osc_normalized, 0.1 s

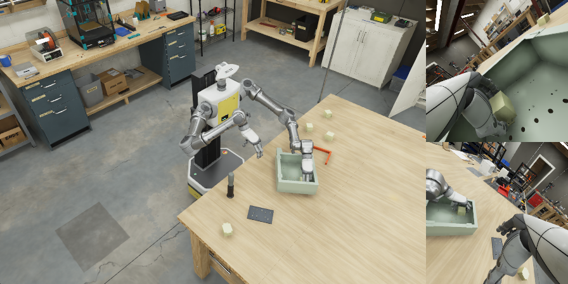R 576 -278 309, 0 0 -100, 100 0 0, 104, tips 9 -10 133, 25 112 135, 7 113 135, -11 113 131. L 839 -44 38, 22 -15 -96, -60 76 -25, 58, tips 13 -14 133, 26 -87 135, 7 -88 135, -11 -45 64. Base. Camera 1325 -1341 1554, -52 51 -68, 71 71 -1

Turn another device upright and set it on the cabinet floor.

[0.000, 0.000, 0.000, 0.000, 0.000, 0.000, -1.00, 0.000, 0.000, 0.000, 0.000, 0.000, 0.000, 0.000, 0.000, 0.000, 0.000, 0.000, 0.000, 0.000, 0.000, 0.000, 0.000, 0.000, 0.000, -0.08, -0.003, -0.011, 0.001, -0.006, 0.006, 0.000, 0.005, 0.010, 0.000, 0.000, -0.003, 0.012, 0.000, 0.000, 0.000]
